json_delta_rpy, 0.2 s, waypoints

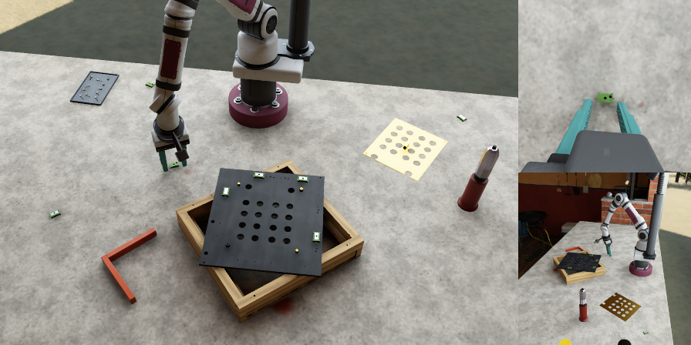R 270 -176 21, -18 -9 -98, -49 87 1, 38. Camera 1135 170 966, -67 -10 -73, -15 99 0

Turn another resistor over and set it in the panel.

{"arm": {"position": {"x": -1.3, "y": 0.0, "z": -3.4}}}
